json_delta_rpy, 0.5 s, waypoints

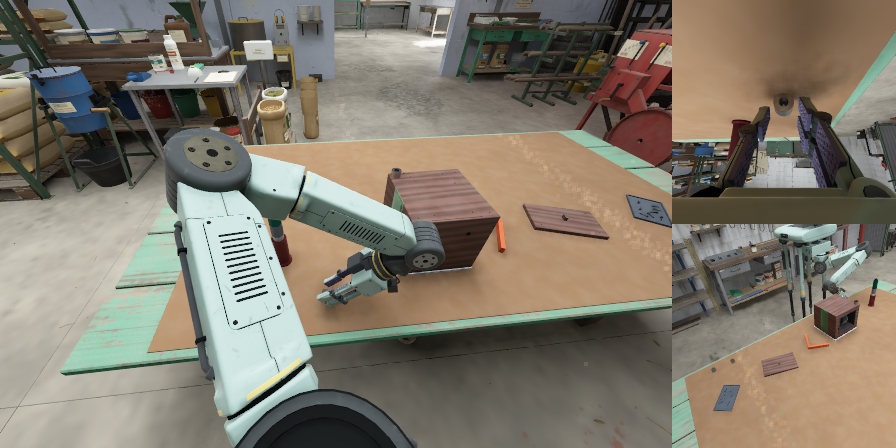R 568 -30 36, 15 68 -72, -98 21 0, 36. Base. Head -6 43. Camera 238 -9 555, 73 -8 -68, -11 -99 0

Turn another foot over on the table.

{"arm": {"position": {"x": 0.4, "y": -0.5, "z": -10.7}, "rotation": {"roll": 0.9, "pitch": 0.1, "yaw": 0.0}}}
